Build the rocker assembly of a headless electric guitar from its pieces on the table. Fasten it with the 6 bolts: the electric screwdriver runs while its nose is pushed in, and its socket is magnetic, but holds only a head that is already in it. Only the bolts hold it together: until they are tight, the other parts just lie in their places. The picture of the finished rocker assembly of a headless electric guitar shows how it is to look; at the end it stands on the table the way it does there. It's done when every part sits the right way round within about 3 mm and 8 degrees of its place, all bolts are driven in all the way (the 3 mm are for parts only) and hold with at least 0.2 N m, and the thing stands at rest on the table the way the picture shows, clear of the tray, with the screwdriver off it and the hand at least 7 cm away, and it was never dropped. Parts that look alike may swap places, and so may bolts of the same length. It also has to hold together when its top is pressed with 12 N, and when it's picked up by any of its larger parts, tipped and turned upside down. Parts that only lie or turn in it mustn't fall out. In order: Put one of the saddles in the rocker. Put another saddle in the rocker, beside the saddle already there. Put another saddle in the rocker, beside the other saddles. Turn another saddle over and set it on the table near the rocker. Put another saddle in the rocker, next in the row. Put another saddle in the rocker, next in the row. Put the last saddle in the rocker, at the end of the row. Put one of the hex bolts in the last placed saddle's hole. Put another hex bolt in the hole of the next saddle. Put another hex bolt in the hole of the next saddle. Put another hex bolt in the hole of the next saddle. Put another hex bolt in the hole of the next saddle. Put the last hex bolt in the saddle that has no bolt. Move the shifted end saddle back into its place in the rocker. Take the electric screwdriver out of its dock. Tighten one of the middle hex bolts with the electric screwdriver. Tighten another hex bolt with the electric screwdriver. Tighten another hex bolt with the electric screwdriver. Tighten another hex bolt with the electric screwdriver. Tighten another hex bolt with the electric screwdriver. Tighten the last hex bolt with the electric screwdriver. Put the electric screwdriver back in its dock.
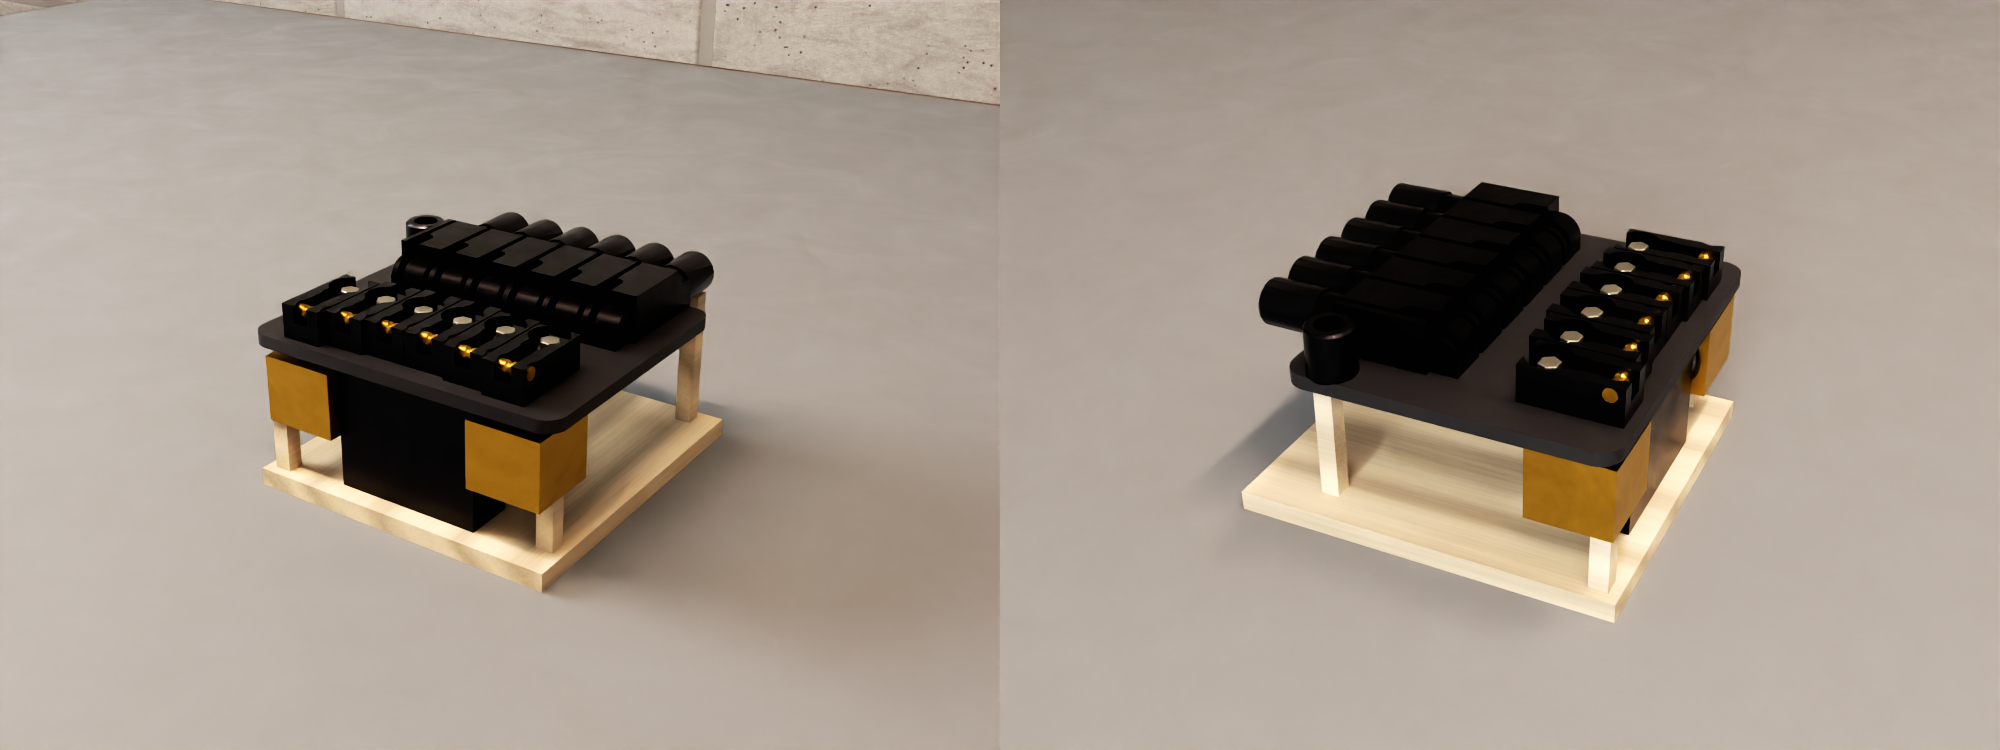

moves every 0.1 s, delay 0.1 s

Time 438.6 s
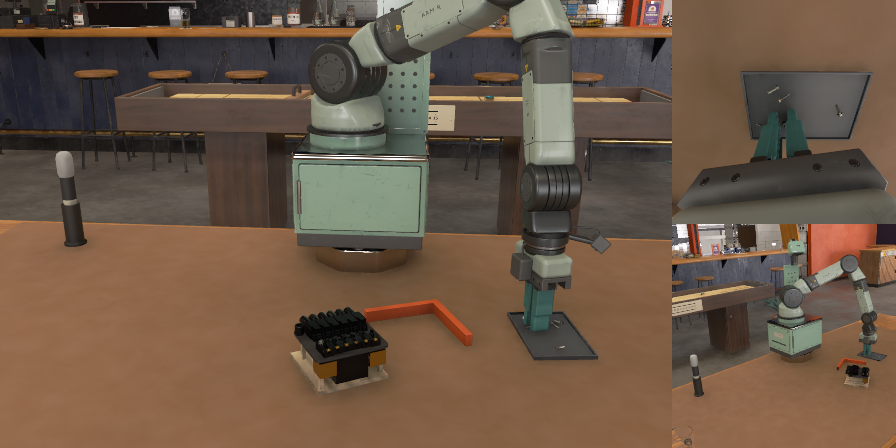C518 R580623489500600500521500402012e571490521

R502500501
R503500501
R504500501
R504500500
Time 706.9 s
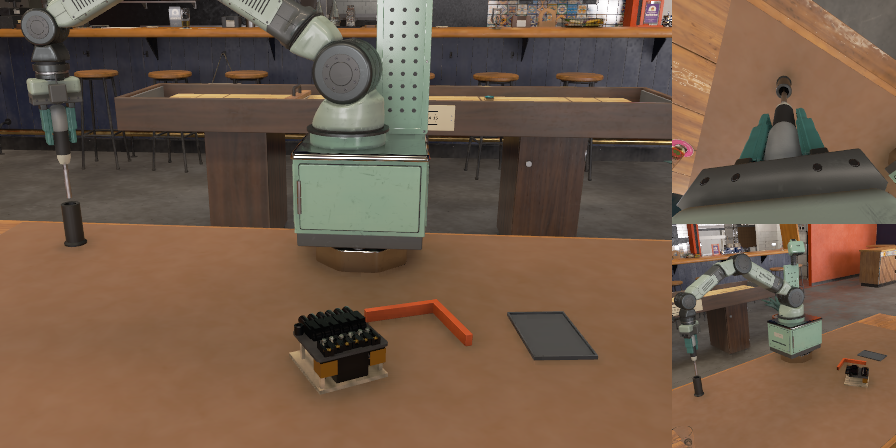C518 R355567590500600500584500554035e430479588

R522491479
R529494472
R535496467
R539497463
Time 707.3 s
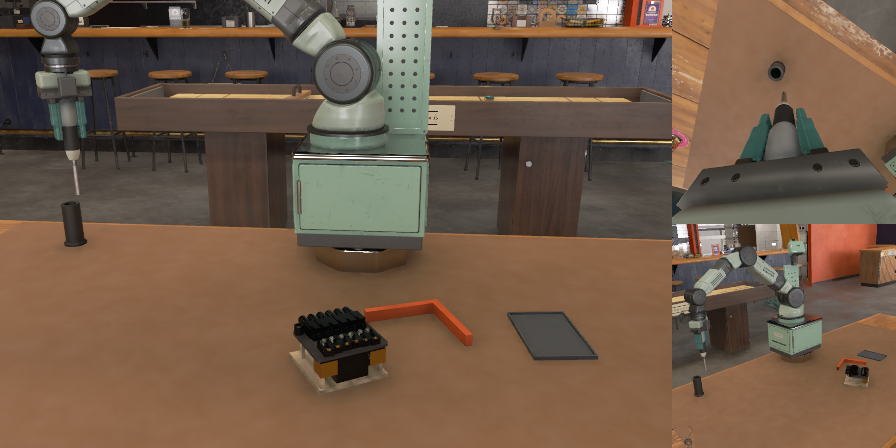C518 R365564581500600500584500554035e436470585

R541497461
R542498460
R542499461
R542500462
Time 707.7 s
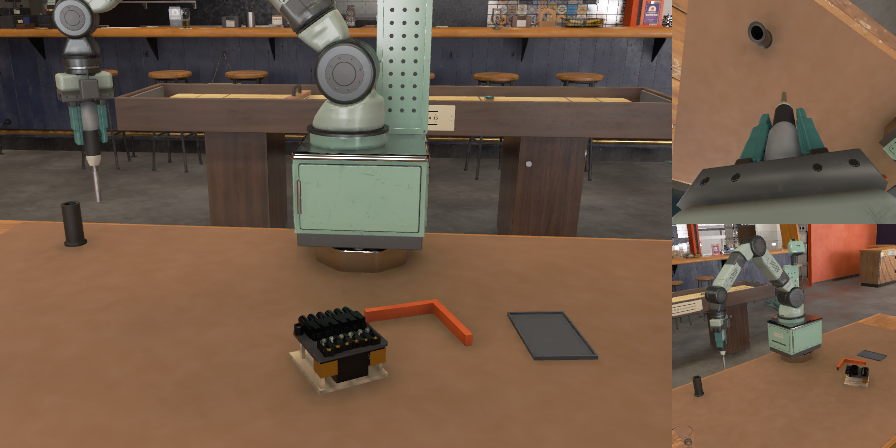C518 R381563566500600500585500553035e446459578

R541500462
R541499462
R541499461
R541499462
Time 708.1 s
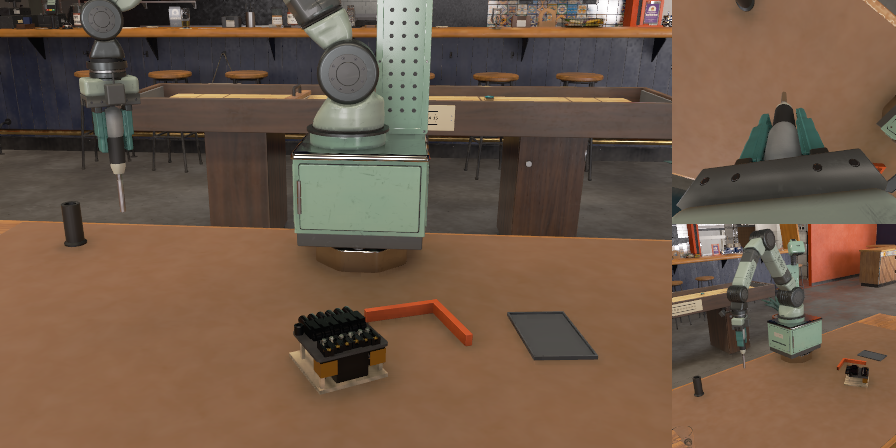C518 R398563550500600500584500554035e456452570

R542499460
R543499461
R542500461
R542500461
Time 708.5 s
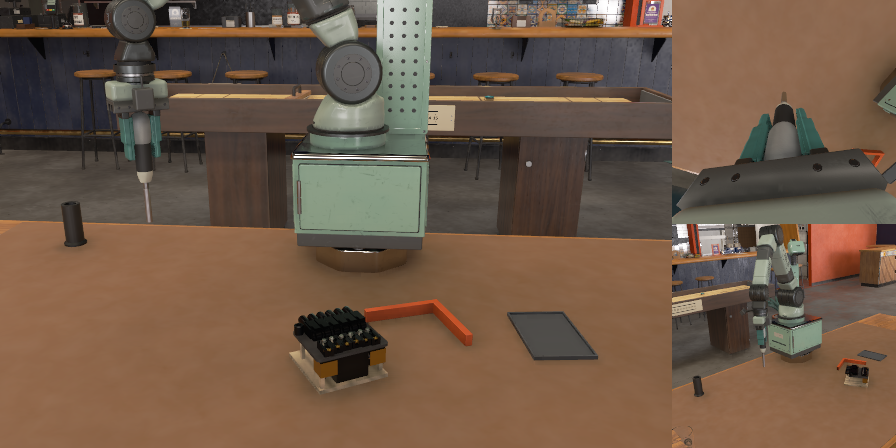C518 R415564534500600500584500554035e464447563

R543500460
R542499461
R542499462
R542499462
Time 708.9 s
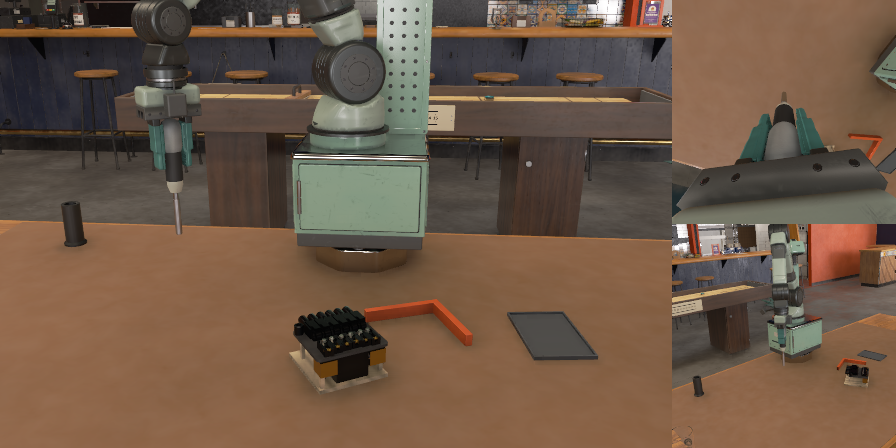C518 R435564516500600500584500553035e473445556

R543500462
R541500463
R542500462500500500500
R541500462
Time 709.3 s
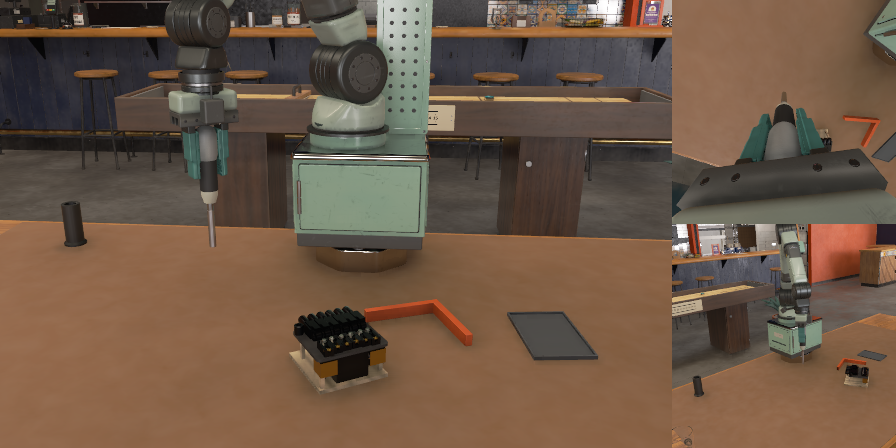C518 R450564503500600500585500553035e477444551

R542500461
R542499461
R542499461
R540499461
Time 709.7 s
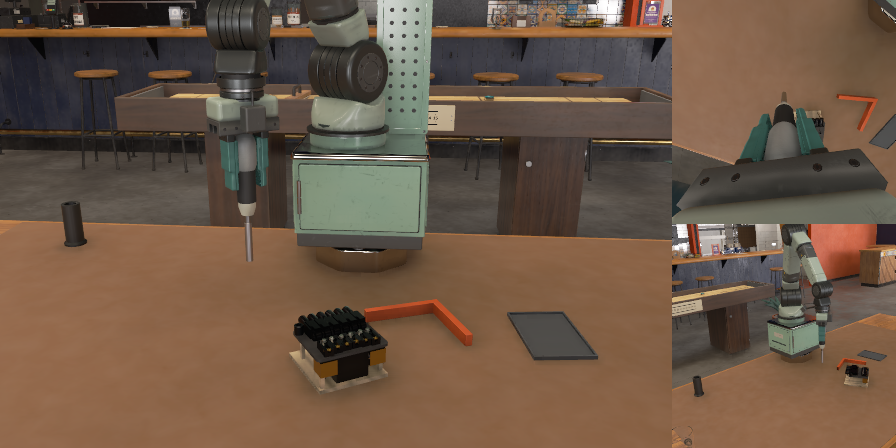C518 R468564487500600500585500553035e481446542

R540500461
R541501461
R542501461
R541502463
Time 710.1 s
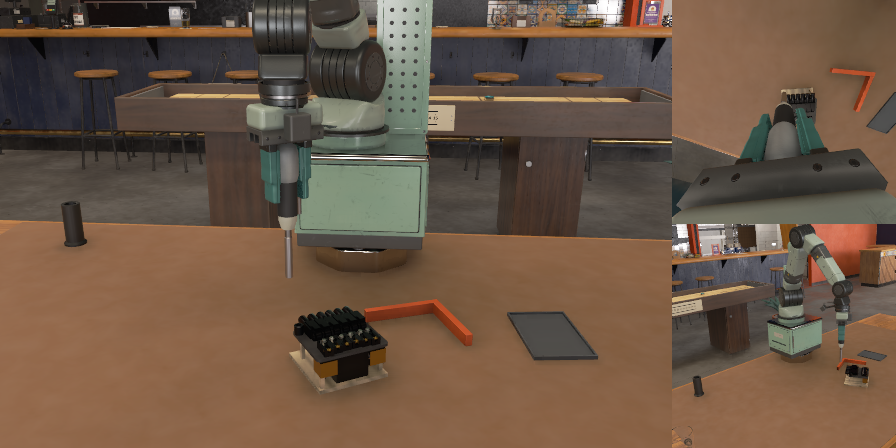C518 R484565471500600500585500553035e485449532

R538504465
R533506469e507515474
R529508473
R523511479
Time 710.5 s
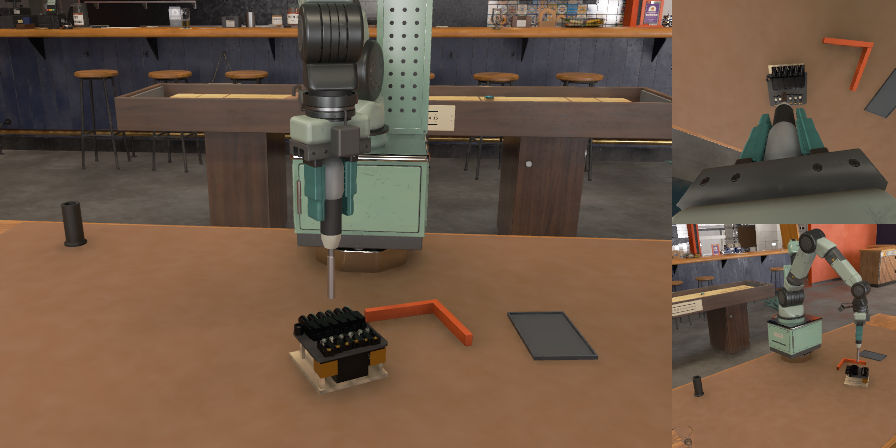C518 R501567457500600500585500553035e490456518

R517513485
R510514491
R505512495
R502509498
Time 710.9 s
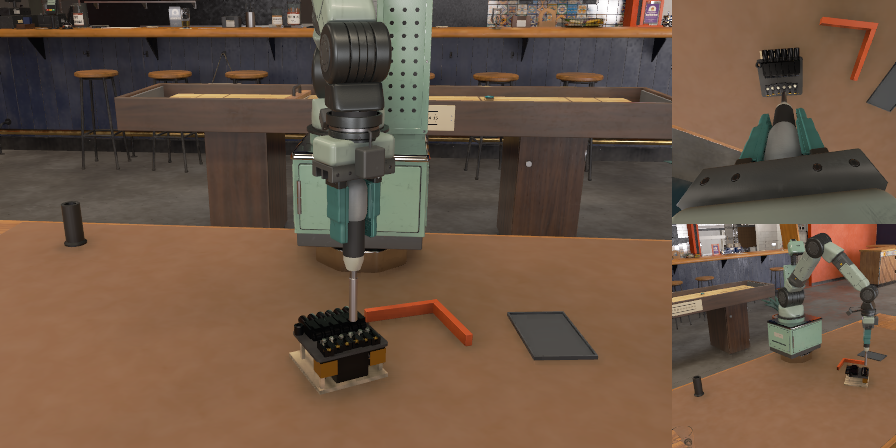C518 R506572452500600500584500553035e492460513

R500504500
R500501500
hold
hold
hold
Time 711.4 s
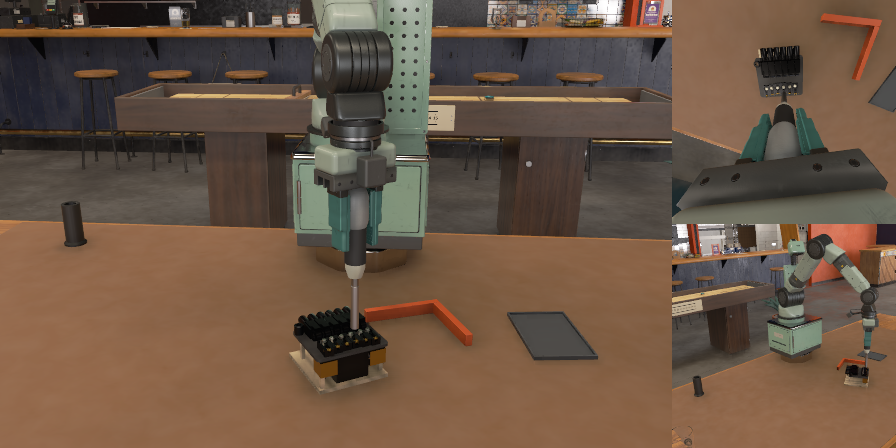C518 R506574452500600500585500553035e492461511

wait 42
R499501501
R499502502
R498505505
R497506506
R497506506
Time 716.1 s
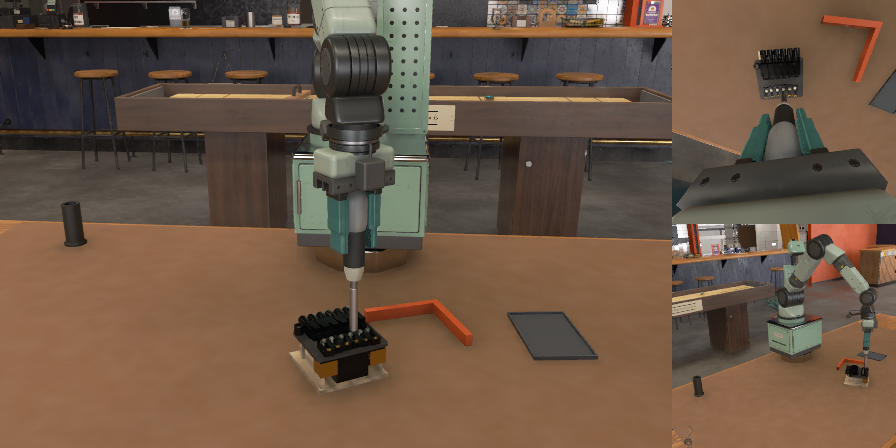C518 R505576453500600500585500553035e492461511

R498504504
R499503502
R500503500
hold
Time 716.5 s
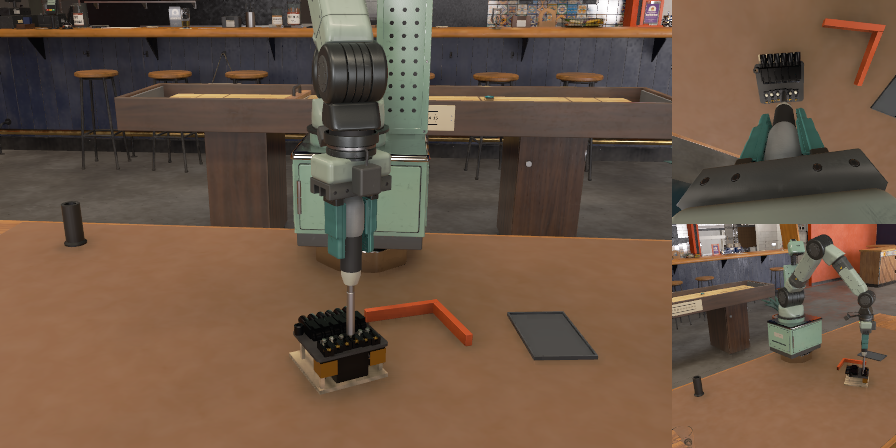C518 R505578455500600500585500553035e491462511

R502501499
hold
R503501499
hold
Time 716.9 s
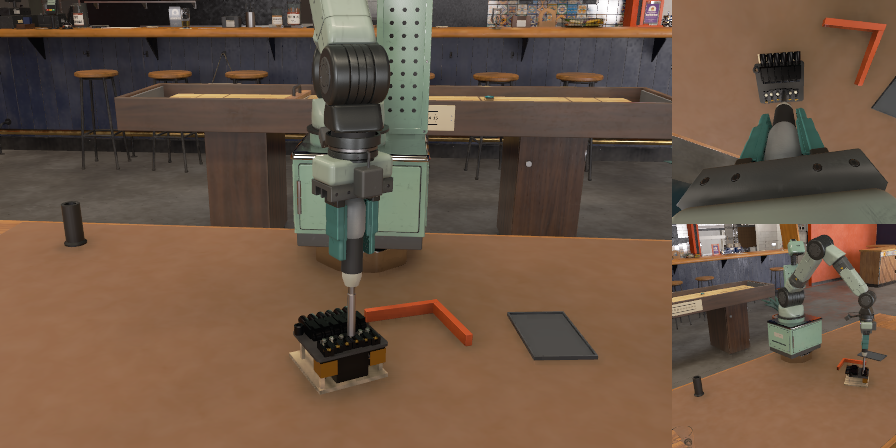C518 R505578454499600500585501553035e492462511

hold
R500501500
R500500500
R499500500
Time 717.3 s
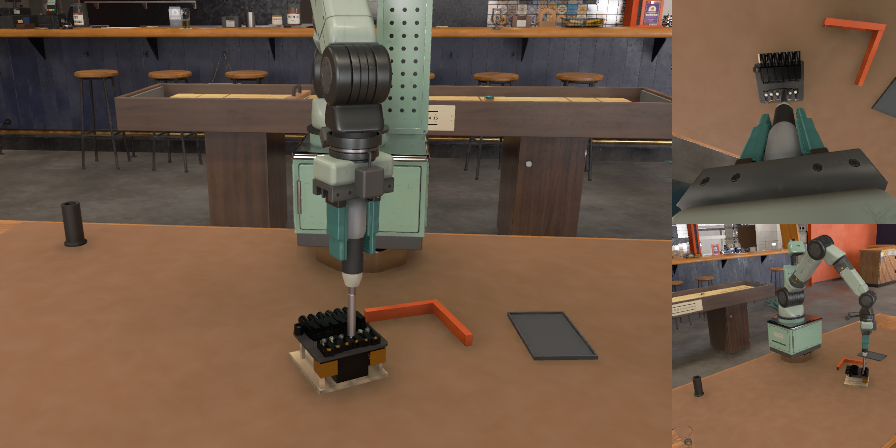C518 R505578454499600500585501553035e492462511

R499500501
R499501501
hold
hold
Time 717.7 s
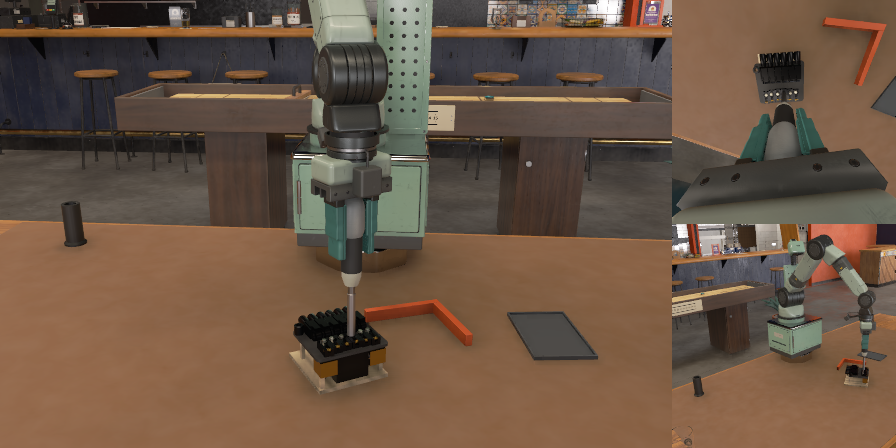C518 R505578454500600499585500553035e492462511

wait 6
R500502500
R500503500
hold
R500503500
R500503500
